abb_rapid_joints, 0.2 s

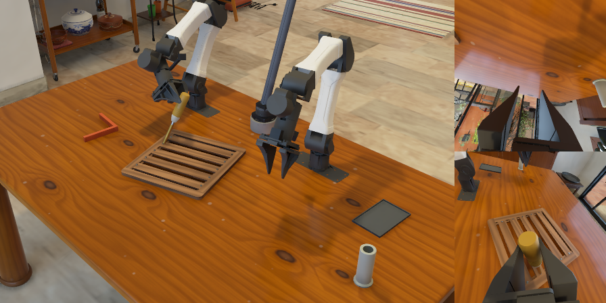R joints 8 -30 144 28 41 108, 278 -113 174, 29 80 -52, 91 -8 40, 31. L joints -13 -18 118 45 91 1, 346 366 148, 56 14 -82, -24 97 0, 40. Camera 1321 1198 1026, -58 -61 -54, -72 69 -2
T_ROB_R: MoveAbsJ [7.6,-29.8,144.3,28.0,40.6,107.7], vmax, fine, tool0;
T_ROB_R: g_MoveTo 31.2;
T_ROB_L: MoveAbsJ [-12.6,-18.4,118.3,44.7,90.8,0.9], vmax, fine, tool0;
T_ROB_L: g_MoveTo 40.5;

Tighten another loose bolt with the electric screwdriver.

T_ROB_R: MoveAbsJ [7.5,-29.6,144.2,27.9,40.4,107.7], vmax, fine, tool0;
T_ROB_R: g_MoveTo 21.2;
